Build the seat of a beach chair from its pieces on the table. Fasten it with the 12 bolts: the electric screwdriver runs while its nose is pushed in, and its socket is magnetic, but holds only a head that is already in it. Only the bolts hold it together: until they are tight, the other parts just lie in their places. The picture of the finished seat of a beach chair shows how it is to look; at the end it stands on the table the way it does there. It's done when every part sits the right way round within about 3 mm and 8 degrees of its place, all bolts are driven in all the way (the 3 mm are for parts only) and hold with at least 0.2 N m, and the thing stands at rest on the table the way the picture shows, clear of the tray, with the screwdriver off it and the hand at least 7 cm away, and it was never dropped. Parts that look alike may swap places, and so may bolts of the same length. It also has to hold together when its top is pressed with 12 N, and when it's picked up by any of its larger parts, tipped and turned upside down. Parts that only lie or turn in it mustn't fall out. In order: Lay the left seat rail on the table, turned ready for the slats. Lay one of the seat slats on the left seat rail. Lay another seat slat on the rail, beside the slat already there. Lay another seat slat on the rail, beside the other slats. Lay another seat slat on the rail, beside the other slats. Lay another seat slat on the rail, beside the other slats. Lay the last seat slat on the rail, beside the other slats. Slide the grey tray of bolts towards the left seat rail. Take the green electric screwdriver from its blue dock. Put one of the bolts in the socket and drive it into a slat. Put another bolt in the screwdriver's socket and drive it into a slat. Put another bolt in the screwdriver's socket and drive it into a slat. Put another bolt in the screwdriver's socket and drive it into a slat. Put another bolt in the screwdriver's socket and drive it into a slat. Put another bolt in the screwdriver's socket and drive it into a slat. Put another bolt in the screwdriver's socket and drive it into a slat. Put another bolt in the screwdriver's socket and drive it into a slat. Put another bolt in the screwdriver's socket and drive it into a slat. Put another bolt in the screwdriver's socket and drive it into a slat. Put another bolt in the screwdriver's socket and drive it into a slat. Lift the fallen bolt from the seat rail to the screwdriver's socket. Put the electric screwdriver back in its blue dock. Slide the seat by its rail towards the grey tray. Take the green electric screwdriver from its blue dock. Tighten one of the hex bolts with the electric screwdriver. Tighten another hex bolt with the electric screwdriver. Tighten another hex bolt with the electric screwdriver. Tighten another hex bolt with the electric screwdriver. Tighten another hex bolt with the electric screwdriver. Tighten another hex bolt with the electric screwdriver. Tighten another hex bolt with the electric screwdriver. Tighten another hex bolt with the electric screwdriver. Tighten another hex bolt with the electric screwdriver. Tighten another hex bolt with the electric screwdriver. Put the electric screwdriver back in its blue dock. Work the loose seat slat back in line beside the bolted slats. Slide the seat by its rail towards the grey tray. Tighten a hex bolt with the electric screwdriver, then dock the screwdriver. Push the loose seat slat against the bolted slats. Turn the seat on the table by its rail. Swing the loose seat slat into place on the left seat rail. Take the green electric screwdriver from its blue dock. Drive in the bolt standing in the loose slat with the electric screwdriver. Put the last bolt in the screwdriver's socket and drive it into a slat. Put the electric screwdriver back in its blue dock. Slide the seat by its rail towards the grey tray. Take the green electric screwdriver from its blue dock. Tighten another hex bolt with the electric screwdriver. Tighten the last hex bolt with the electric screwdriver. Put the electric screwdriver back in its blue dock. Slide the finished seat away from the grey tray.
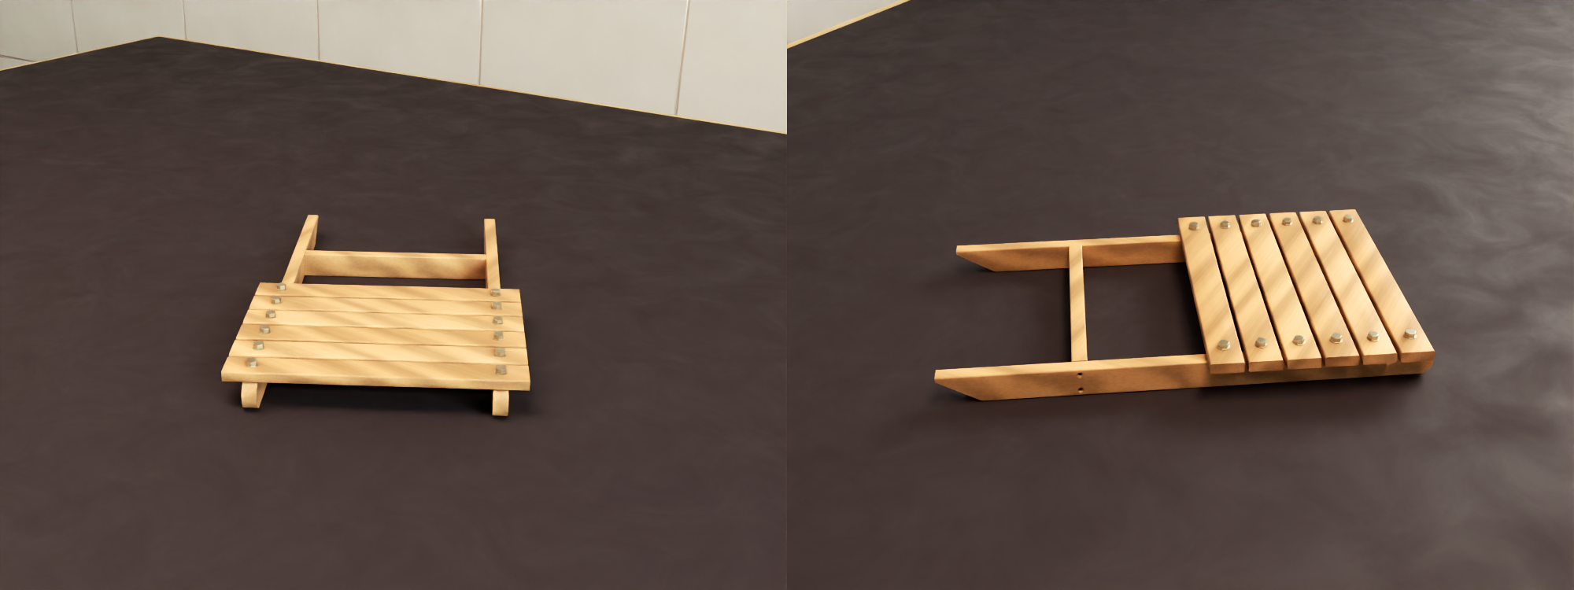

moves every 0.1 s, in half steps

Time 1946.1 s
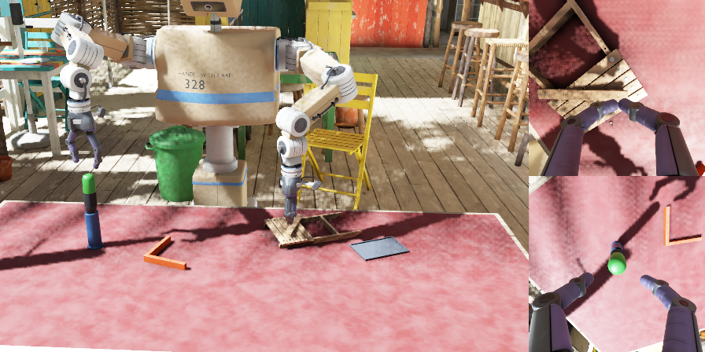C522 R376643623500600500584500446064t500459646i500540646e360560674 L522691629501600502474502404000t500510642i500495642e557594658

Lt500496499i500505499
Lt500495499
Li500505498
Lt500495499i500506498
Lt500495499
Li500507498
Lt500494498i500508497
hold
Lt500493497i500509496
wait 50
L498508504
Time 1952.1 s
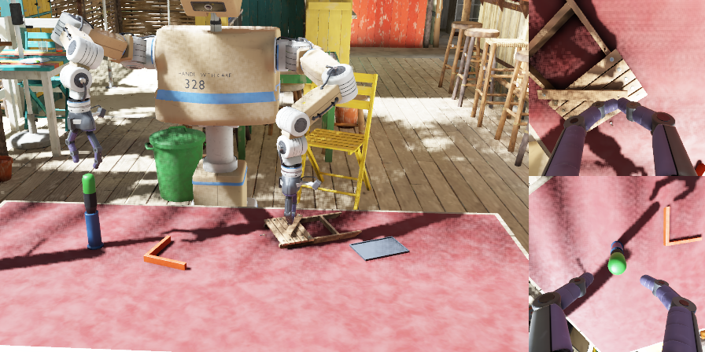C522 R376643623500600500584500446064t500459646i500540646e361560674 L522692629501600501473502404000t500508644i500496643e557594658

L494520506
L494524506
L498520504
L499510503
hold
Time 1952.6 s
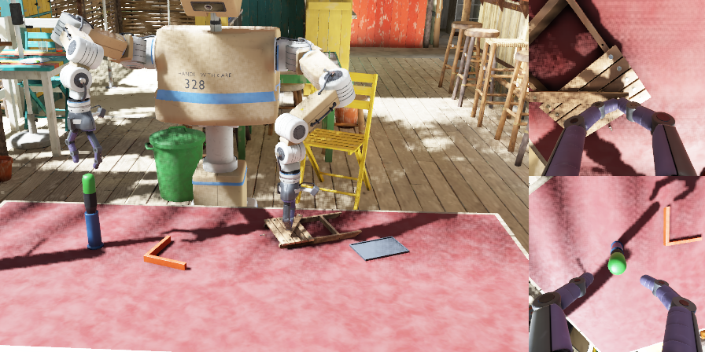C522 R376643623500600500584500446064t500459646i500540646e361560674 L521696630501600501473502404000t500507644i500495643e555597658

hold
Li500509496
hold
L502502503
L502504503
L500506504
L500506504t500494498
L502508503
L502510503
L500512504
